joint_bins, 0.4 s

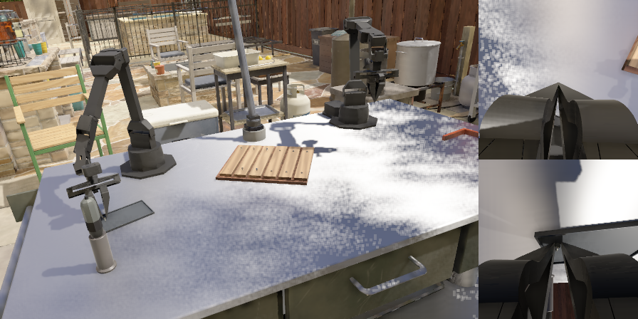R joints -44 6 135 62 32 73, 376 -641 17, 56 11 -82, -19 98 0, 8. L joints 24 -16 114 0 77 -1, 327 352 188, 8 -4 -100, -41 -91 0, 0. Camera 1384 -551 574, -86 29 -41, 35 93 -8

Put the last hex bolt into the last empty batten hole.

134 123 136 145 109 136 31 128 128 128 128 128 128 0
